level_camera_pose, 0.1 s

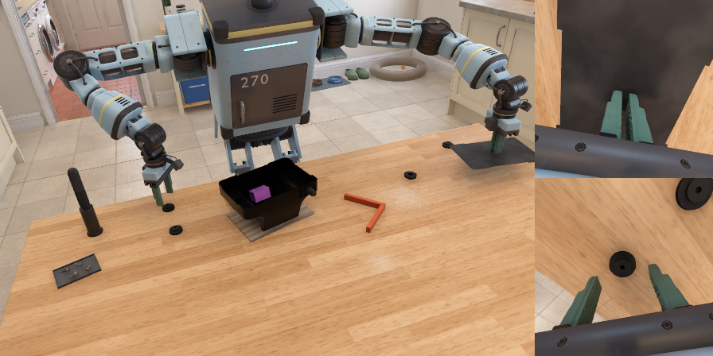R -384 738 1107, 0 100 0, -23 0 -97, 62. L 697 705 1213, 1 100 1, 11 1 -99, 7. Base. Camera 1550, -4 53 85, 100 7 0
R404684527500600500477500403062 L674676553501600501511501401007 B500500500

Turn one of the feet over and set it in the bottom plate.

L665669551501600501513501401000
